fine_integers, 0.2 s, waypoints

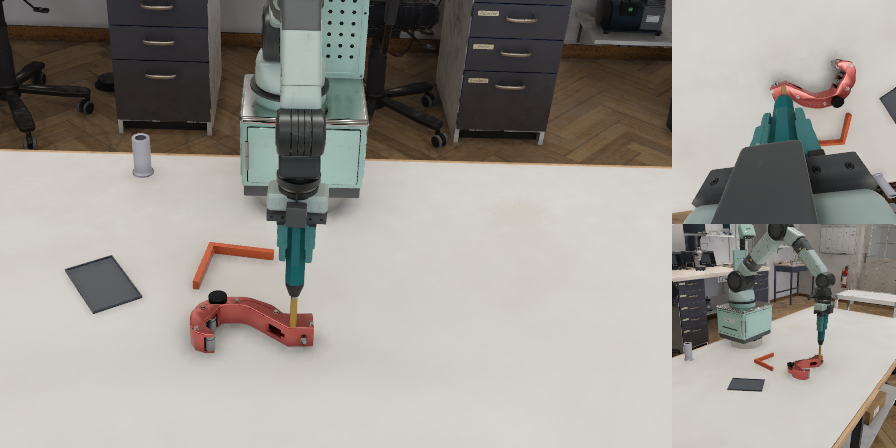R 503 -16 206, 0 0 -100, -7 -100 0, 32. Camera 1730 -38 1091, -83 6 -56, 4 100 5
50280,-1613,20569,31355,-1066,-23,3187

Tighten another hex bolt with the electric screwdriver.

50275,-1614,19577,31410,-1086,82,6
